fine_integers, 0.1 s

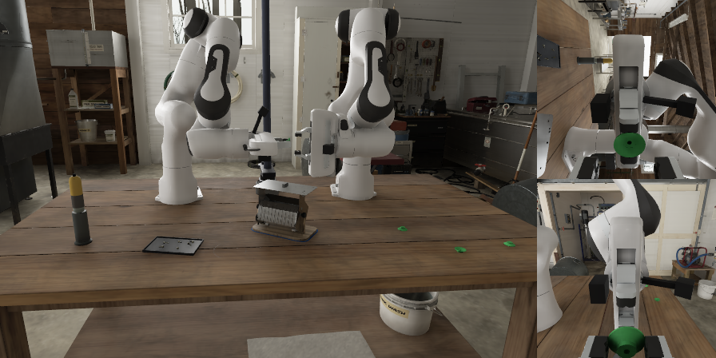R 422 13 287, 0 100 0, 100 0 0, 29. L 421 54 285, 0 -100 0, 0 0 100, 44. Camera 1491 -138 473, -96 9 -27, 9 100 1
42182,1331,28735,-12080,-12047,-12098,2869,42149,5392,28493,15707,-3,-46,4426

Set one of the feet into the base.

42197,1307,28746,-12081,-12044,-12099,2214,42208,4546,28595,15707,-14,-45,4426
